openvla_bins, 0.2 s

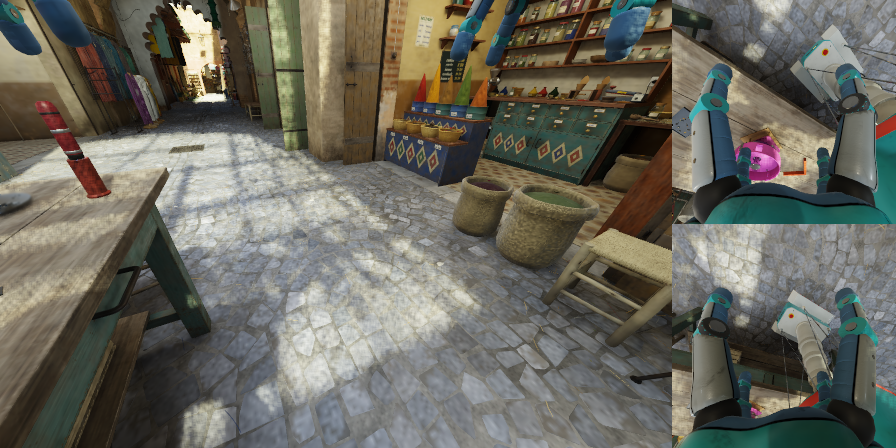R 190 -165 207, 0 85 53, -2 53 -85, 126, tips 0 -73 123, 72 0 123, 0 72 123, -72 0 123. L -227 -107 114, 0 84 54, 97 -13 21, 126, tips 0 73 123, 73 0 123, 0 -73 123, -73 0 123. Base. Head -15 32. Camera 248, 0 -85 -53

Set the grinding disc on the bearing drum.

118 126 132 129 123 124 255 128 128 128 128 128 128 128 128 128 128 128 128 120 131 122 128 122 125 255 128 128 128 128 128 128 128 128 128 128 128 128 148 128 128 128 128
